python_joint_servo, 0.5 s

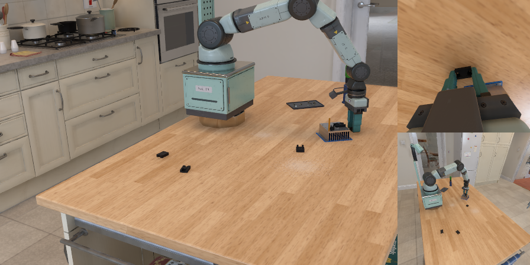R joints -5 67 15 83 -26 33 -5, 531 108 17, 0 0 -100, 61 -79 0, 37. Camera 955 -1665 642, -51 79 -34, 85 53 -4
arm.servo_j([-0.080, 1.164, 0.269, 1.454, -0.451, 0.584, -0.086])
arm.gripper.move(0.037)

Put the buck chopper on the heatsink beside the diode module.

arm.servo_j([-0.080, 1.125, 0.265, 1.480, -0.430, 0.594, -0.055])
arm.gripper.move(0.000)
